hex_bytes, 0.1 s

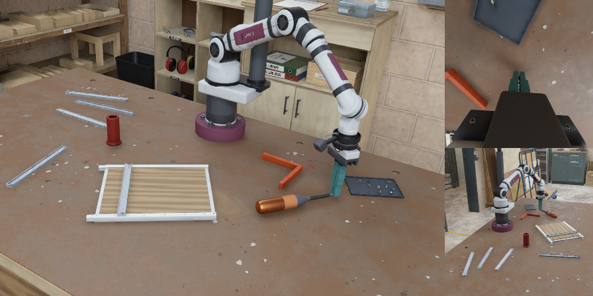R 342 662 1068, -1 100 0, 37 0 -93, 2. Camera 690, 3 46 89, 100 -6 0

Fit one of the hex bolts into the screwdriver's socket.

7F37FE806800800800FFF
